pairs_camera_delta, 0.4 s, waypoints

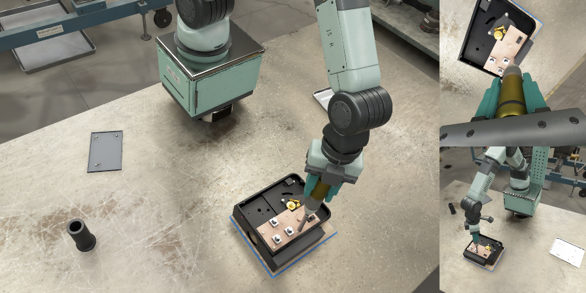R 207 94 689, -7 69 72, 96 24 -13, 33. Camera 829, 8 -60 -80

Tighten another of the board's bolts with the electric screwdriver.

position x=+1 y=+1 z=+0 rotation rx=+0.1 ry=-0.2 rz=+0.1 grip=-10
